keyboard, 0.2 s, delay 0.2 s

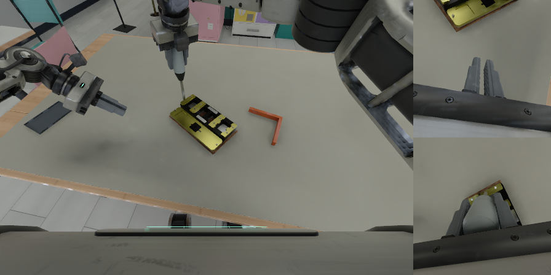R -93 266 459, -13 97 23, 87 0 49, 37. L -270 347 330, 71 71 0, 0 0 -100, 8. Base. Head 0 57. Camera 464, 0 84 55, 100 0 0

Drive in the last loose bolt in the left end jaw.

R> x15
